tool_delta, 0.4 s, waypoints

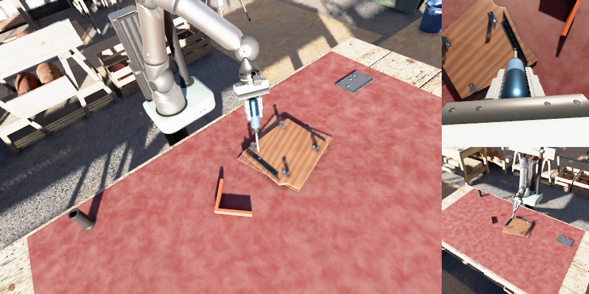R 30 615 628, 4 93 -38, -95 -8 -29, 32. Base. Camera 808, -11 77 62, 99 15 0

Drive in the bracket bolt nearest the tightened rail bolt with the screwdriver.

R522505499512465472469 B500500500
